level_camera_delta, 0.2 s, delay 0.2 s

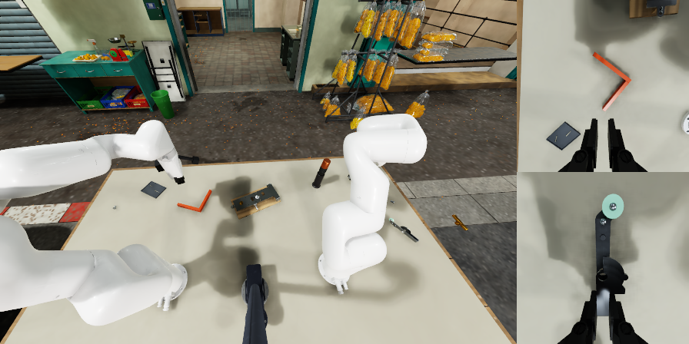R 545 766 633, -1 100 4, 14 4 -99, 14. L -355 607 486, 0 100 0, 36 0 -93, 13. Camera 805, 0 76 65, 100 0 0

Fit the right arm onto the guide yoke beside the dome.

R501498499500500500494 L500500500
